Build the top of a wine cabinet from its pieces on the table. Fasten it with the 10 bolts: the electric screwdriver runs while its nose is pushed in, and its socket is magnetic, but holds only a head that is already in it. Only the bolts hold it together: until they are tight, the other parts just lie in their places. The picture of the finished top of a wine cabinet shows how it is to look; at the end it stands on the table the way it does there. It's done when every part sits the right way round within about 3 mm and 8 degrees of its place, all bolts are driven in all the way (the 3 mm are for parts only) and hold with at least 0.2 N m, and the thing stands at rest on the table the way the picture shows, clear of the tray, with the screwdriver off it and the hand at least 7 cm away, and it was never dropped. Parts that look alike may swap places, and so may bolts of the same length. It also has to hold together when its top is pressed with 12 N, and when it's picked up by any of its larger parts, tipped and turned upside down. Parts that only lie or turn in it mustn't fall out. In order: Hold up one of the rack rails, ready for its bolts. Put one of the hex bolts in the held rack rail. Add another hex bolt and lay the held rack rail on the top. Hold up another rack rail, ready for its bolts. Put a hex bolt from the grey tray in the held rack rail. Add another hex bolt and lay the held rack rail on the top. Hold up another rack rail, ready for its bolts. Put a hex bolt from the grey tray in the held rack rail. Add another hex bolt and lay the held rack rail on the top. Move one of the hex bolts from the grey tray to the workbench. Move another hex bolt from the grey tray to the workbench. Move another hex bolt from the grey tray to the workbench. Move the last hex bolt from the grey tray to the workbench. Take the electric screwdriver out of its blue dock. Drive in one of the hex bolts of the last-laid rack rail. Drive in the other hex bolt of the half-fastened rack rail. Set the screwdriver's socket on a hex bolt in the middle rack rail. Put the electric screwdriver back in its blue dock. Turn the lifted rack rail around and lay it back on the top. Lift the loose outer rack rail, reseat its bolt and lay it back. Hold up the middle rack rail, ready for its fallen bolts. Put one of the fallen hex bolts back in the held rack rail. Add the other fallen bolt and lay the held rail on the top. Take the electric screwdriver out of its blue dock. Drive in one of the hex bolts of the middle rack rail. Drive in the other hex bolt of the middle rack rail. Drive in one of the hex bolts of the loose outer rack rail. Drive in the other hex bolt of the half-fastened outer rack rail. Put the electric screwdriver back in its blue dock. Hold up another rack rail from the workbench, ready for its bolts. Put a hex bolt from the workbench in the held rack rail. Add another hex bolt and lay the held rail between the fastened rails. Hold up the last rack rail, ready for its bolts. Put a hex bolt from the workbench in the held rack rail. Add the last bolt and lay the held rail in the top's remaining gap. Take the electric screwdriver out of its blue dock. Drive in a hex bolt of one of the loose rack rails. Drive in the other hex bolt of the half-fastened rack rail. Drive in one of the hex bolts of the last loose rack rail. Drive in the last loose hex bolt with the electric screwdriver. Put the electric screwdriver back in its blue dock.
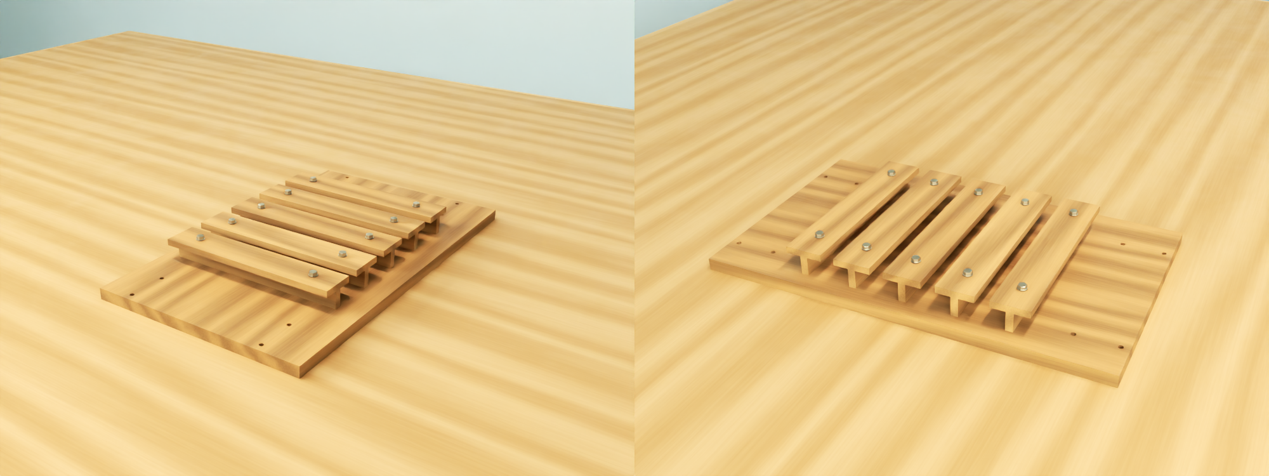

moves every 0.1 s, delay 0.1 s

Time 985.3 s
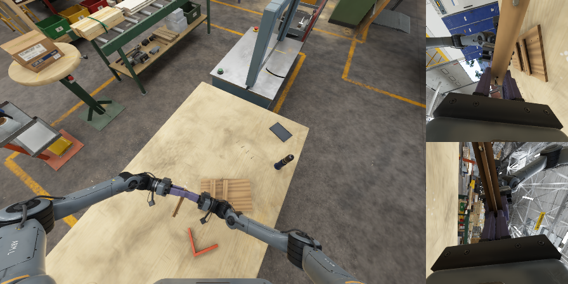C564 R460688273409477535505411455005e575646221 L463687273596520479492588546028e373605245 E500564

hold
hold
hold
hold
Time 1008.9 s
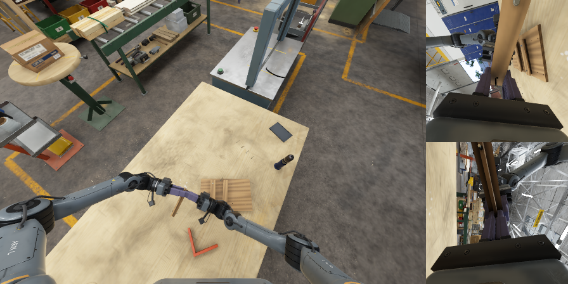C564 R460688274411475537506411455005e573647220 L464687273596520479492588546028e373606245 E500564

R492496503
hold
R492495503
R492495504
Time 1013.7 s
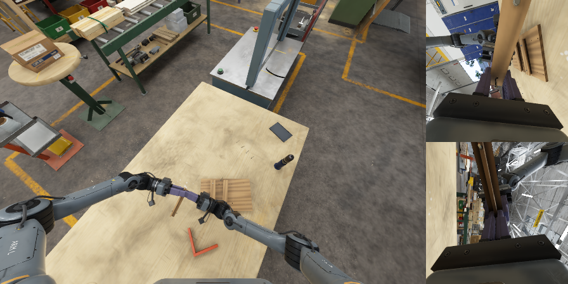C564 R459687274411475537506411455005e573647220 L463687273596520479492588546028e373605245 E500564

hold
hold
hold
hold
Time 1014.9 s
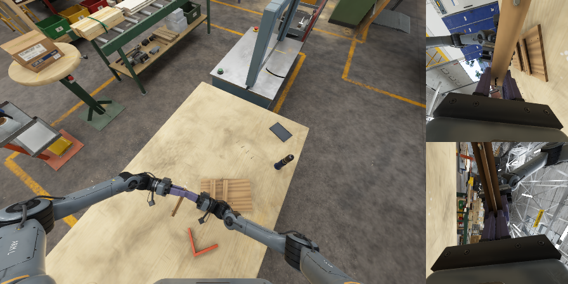C564 R459687274411475537506411455005e573647220 L463687273596520479492588546028e373605245 E500564

hold
hold
hold
hold
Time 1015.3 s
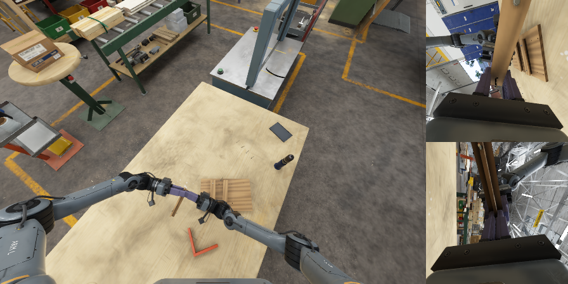C564 R459687274411475537506411455005e573647220 L463687273596520479492588546028e373605245 E500564

hold
hold
hold
hold
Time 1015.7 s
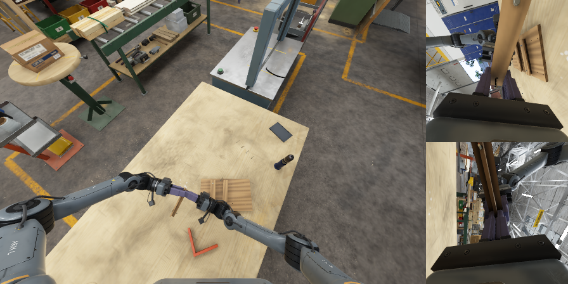C564 R459687274411475537506411455005e573647220 L463687273596520479492588546028e373605245 E500564

hold
hold
hold
hold
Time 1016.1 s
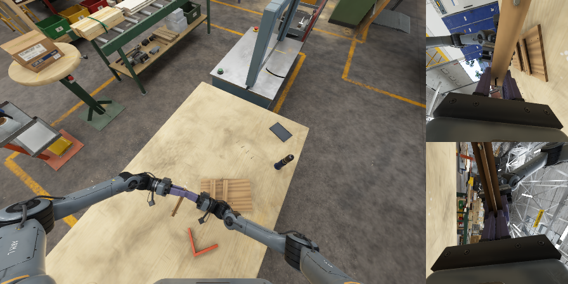C564 R459687274411475537506411455005e573647220 L463687273596520479492588546028e373605245 E500564

hold
hold
hold
hold
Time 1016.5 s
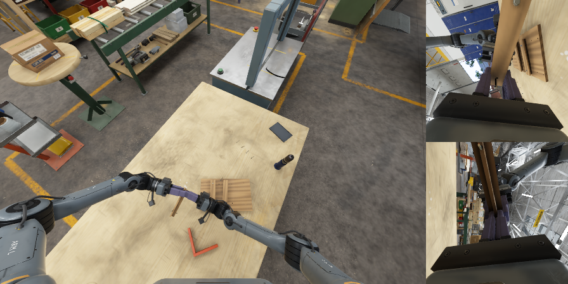C564 R459687274411475537506411455005e573647220 L463687273596520479492588546028e373605245 E500564

hold
hold
hold
hold
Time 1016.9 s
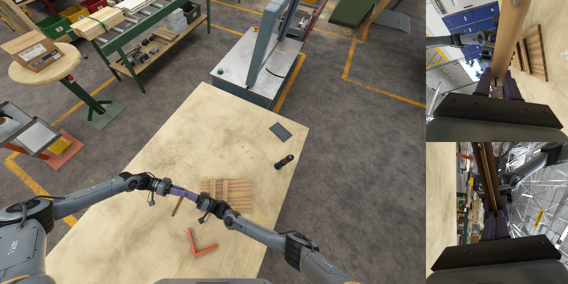C564 R459687274411475537506411455005e573647220 L463687273596520479492588546028e373605245 E500564

hold
hold
hold
hold
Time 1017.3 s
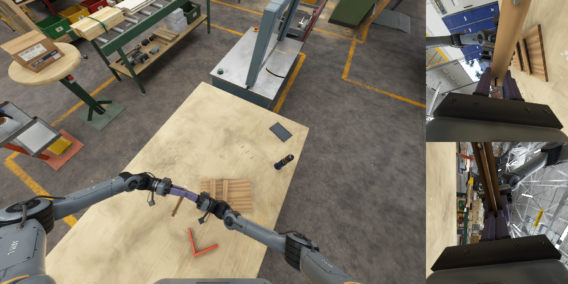C564 R459687274411475537506411455005e573647220 L463687273596520479492588546028e373605245 E500564

hold
hold
hold
hold
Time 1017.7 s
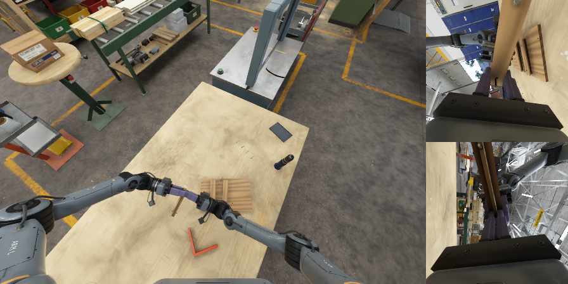C564 R459687274411475537506411455005e573647220 L463687273596520479492588546028e373606245 E500564

hold
hold
hold
hold
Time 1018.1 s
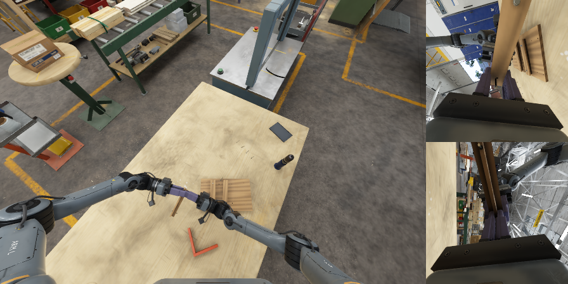C564 R459687274411475537506411455005e573647220 L463687273596520479492588546028e373606245 E500564

hold
hold
hold
hold
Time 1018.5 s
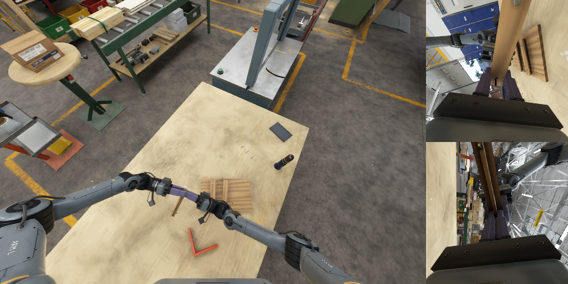C564 R459687274411475537506411455005e573647220 L463687273596520479492588546028e373605245 E500564

hold
hold
hold
hold
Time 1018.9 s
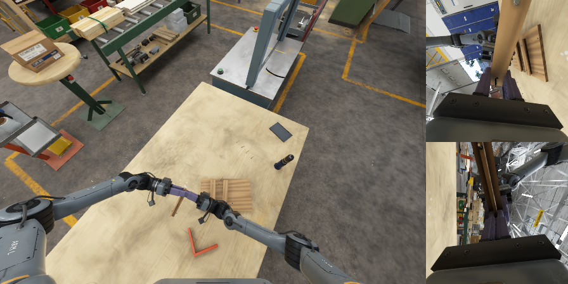C564 R459687274411475537506411455005e573647220 L463687273596520479492588546028e373606245 E500564

hold
hold
hold
hold
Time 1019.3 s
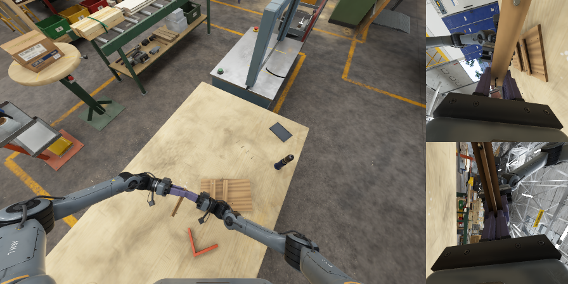C564 R459687274411475537506411455005e573647220 L463687273596520479492588546028e373606245 E500564

hold
hold
hold
hold
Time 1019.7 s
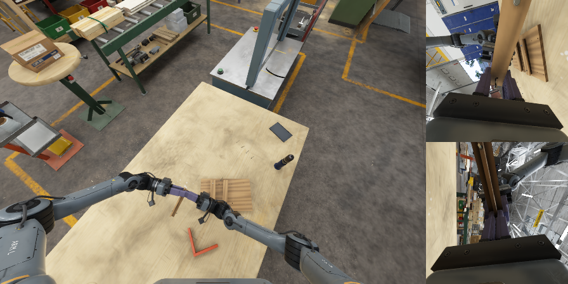C564 R459687274411475537506411455005e573647220 L463687273596520479492588546028e373606245 E500564

hold
hold
hold
hold
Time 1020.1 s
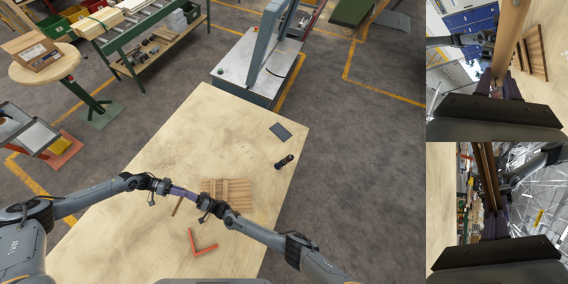C564 R459687274411475537506411455005e573647220 L463687273596520479492588546028e373606245 E500564

hold
hold
hold
hold
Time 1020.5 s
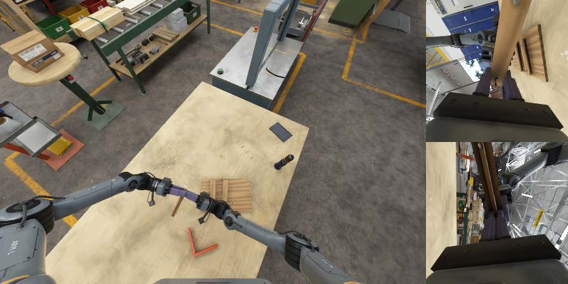C564 R459687274411475537506411455005e573647220 L463687273596520479492588546028e373606245 E500564

hold
hold
hold
hold
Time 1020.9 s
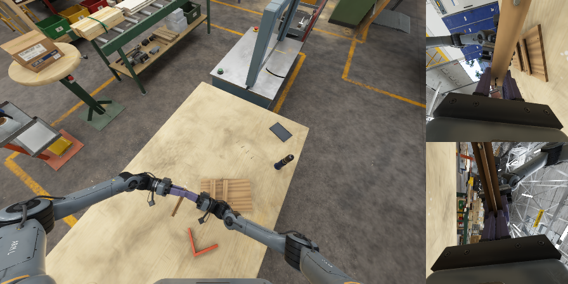C564 R459687274411475537506411455005e573647220 L463687273596520479492588546028e373606245 E500564

hold
hold
hold
hold
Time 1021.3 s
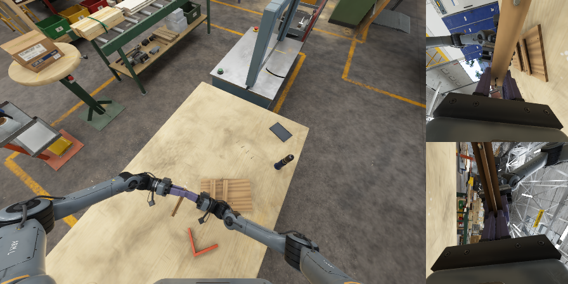C564 R459687274411475537506411455005e573647220 L464687273596520479492588546028e373606245 E500564

hold
hold
hold
hold
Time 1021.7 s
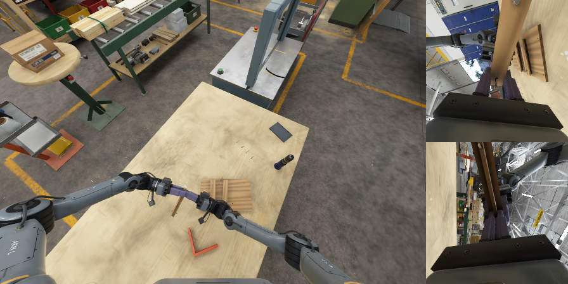C564 R459687274411475537506411455005e573647220 L464687273596520479492588546028e373606245 E500564

hold
hold
hold
hold
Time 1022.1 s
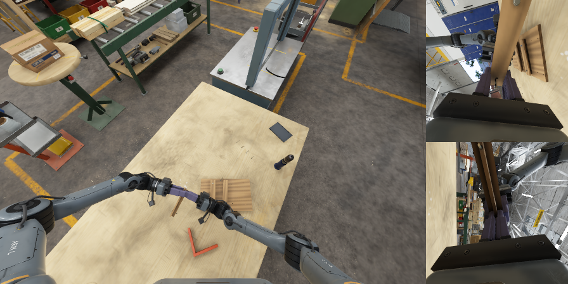C564 R459687274411475537506411455005e573647220 L464687273596520479492588546028e373606245 E500564

hold
hold
hold
hold
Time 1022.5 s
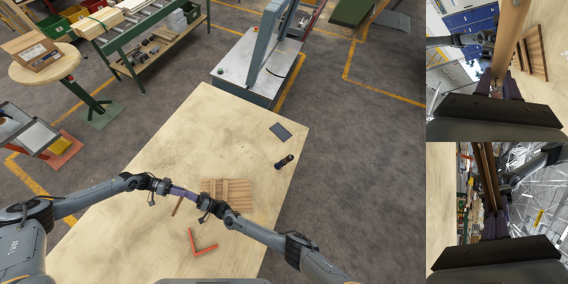C564 R459687274411475537506411455005e573647220 L464687273596520479492588546028e373606245 E500564

hold
hold
hold
hold
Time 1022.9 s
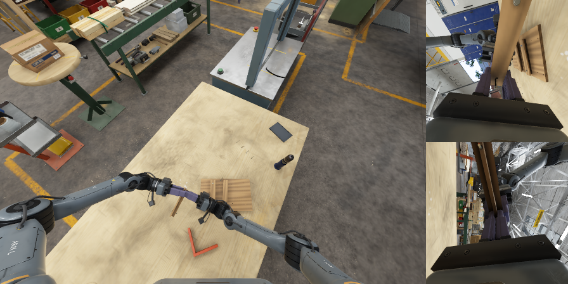C564 R459687274411475537506411455005e573647220 L464687273596520479492588546028e373606245 E500564

hold
hold
hold
hold
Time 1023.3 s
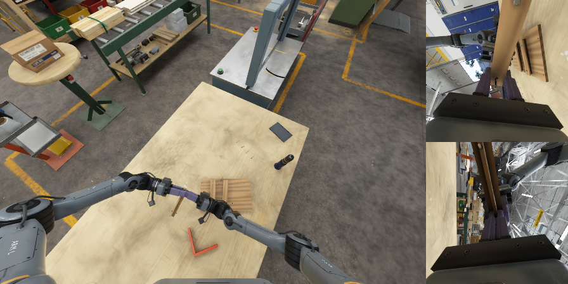C564 R459687274411475537506411455005e573647220 L464687273596520479492588546028e373606245 E500564

hold
hold
hold
hold
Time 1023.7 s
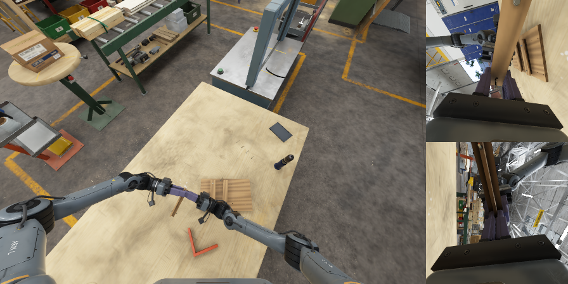C564 R459687274411475537506411455005e573647220 L464687273596520479492588546028e373606245 E500564

hold
hold
hold
hold
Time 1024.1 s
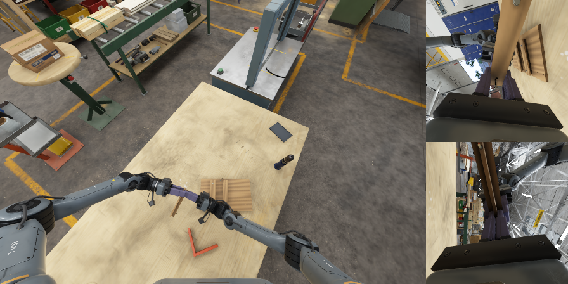C564 R459687274411475537506411455005e573647220 L464687273596520479492588546028e373606245 E500564

hold
hold
hold
hold
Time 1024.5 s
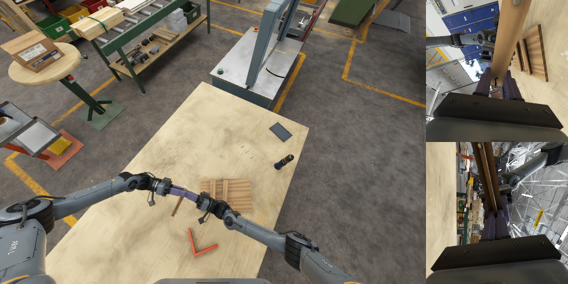C564 R459687274411475537506411455005e573647220 L464687273596520479492588546028e373606245 E500564

hold
hold
hold
R493496503
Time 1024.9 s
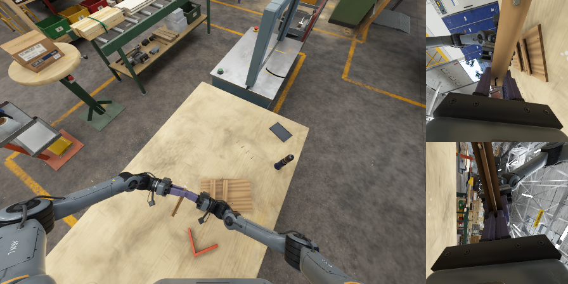C564 R459687274411475537506411455005e573647220 L464687273596520479492588546028e373606245 E500564

hold
hold
hold
hold
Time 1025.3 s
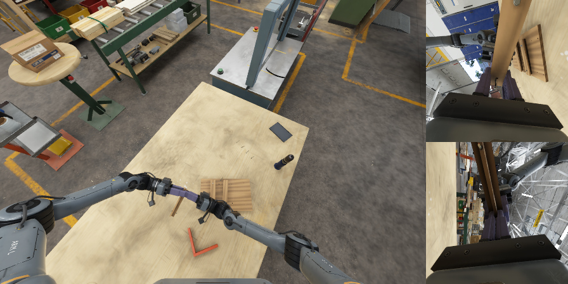C564 R459687274411475537506411455005e573647220 L464687273596520479492588546028e373606245 E500564

hold
hold
hold
hold
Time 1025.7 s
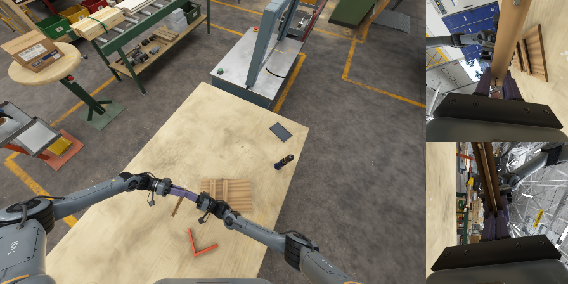C564 R459687274411475537506411455005e573647220 L464687273596520479492588546028e373606245 E500564

hold
hold
hold
hold
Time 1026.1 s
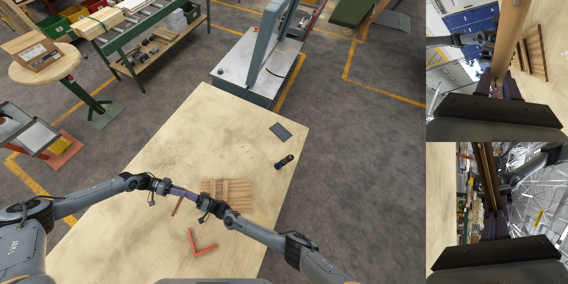C564 R459687274411475537506411455005e573647220 L464687273596520479492588546028e373606245 E500564

hold
hold
hold
hold
